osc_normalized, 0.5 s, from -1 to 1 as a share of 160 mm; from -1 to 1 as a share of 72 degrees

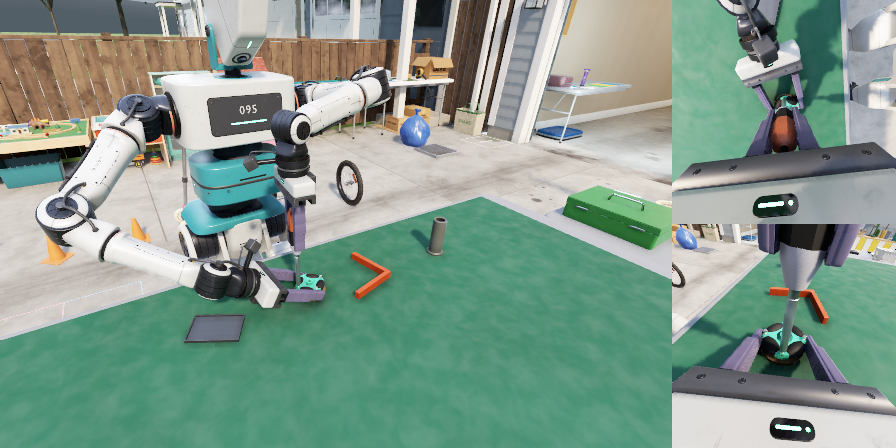R 442 -5 18, -1 89 -46, 100 0 -2, 77. L 441 -37 162, 0 0 -100, -99 17 0, 30. Base. Camera 1038 -371 583, -70 53 -48, 59 81 2

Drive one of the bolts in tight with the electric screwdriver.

[0.000, 0.000, 0.000, 0.000, 0.000, 0.000, -0.05, 0.000, -0.002, -0.016, 0.000, 0.000, 0.000, 0.68, 0.000, 0.000, 0.000]
